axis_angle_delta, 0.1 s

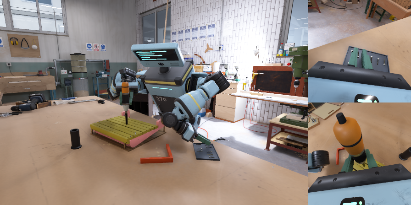R 665 117 972, 64 52 -57, 64 -77 0, 35. L 483 460 794, -48 72 -50, 84 55 0, 13. Base. Camera 1240 719 1153, -78 -59 -22, -60 80 0

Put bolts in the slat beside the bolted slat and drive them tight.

right position: 0.0 4.7 -0.1; rotation: 0.06 -0.02 1.00 8.5; gripper: 0.0
left position: 0.0 0.0 0.0
